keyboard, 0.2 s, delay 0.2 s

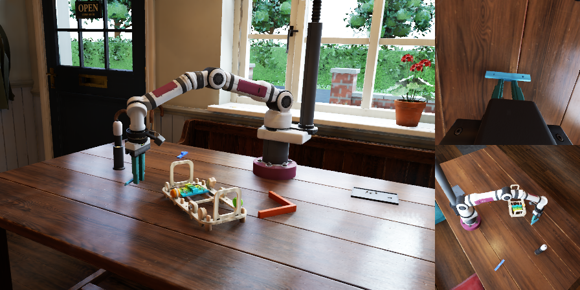R -248 425 1197, -2 99 13, 46 -11 88, 17. Camera 471, 1 24 97, 100 -3 0

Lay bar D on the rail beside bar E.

> d4 w3 i2 q8 l2 x10
